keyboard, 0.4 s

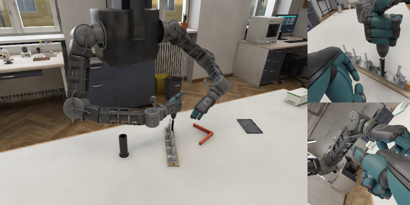R 115 467 957, 6 1 100, 100 0 -6, 0, tips 65 96 80, 22 33 66, 5 31 60, -11 32 65. L 219 553 895, -31 93 22, 58 0 82, 1, tips 18 -35 106, 18 -59 108, 7 -43 74, -10 -40 66. Base. Camera 685, 1 46 89, 100 -1 0

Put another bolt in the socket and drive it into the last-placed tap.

R> r5 L> d10 f2 w2 q1 l1
